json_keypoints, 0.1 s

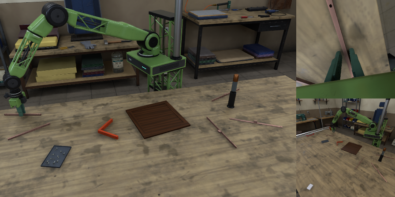R 1015 6 3, 0 1 -100, -55 -83 0, 23. Base. Camera 1055 1539 874, -47 -73 -50, -84 55 -1
{"arm": {"points": [1015.2, 5.1, 122.8, 1026.6, 23.9, 2.9, 1002.9, -11.9, 2.8]}, "base": [0.0, 0.0, 0.000]}

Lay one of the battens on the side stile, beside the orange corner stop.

{"arm": {"points": [1015.2, 5.8, 118.8, 1026.6, 24.0, -1.1, 1002.9, -11.9, -1.2]}}
